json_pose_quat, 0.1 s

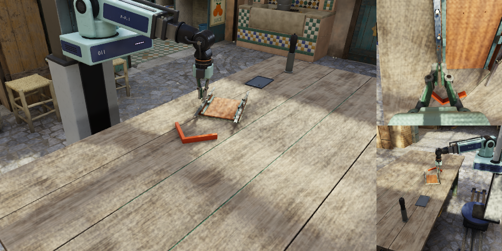R 525 150 80, 0 0 -100, 91 41 0, 6. Base. Camera 1292 -750 610, -60 63 -50, 73 68 0
{"arm": {"position": [0.525, 0.150, 0.080], "rotation": [0.001, -0.543, -0.840, 0.002], "gripper": 0.006}, "base": [0.000, 0.000, 0.000]}

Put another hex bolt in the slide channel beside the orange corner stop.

{"arm": {"position": [0.526, 0.151, 0.079]}}
